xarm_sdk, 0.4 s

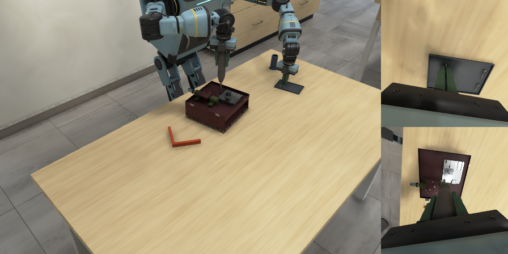R 461 -244 1050, 0 0 -100, 87 49 0, 36. L 541 245 775, -1 0 -100, 99 14 -1, 2. Base. Camera 1332 -1324 1768, -55 55 -62, 71 70 0
right.set_servo_cartesian([460.8, -243.6, 1050.4, 179.8, 0.2, 119.1])
right.set_gripper_position(278)
left.set_servo_cartesian([541.0, 244.7, 775.1, -179.5, 0.0, 98.1])
left.set_gripper_position(13)
base.move(0.0, 0.0, 0.0)

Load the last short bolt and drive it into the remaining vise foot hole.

right.set_servo_cartesian([459.3, -243.1, 1050.7, 179.8, 0.1, 119.1])
right.set_gripper_position(0)
left.set_servo_cartesian([540.7, 245.2, 774.6, -179.5, 0.0, 98.1])
left.set_gripper_position(0)
base.move(-0.1, 0.1, 0.0)
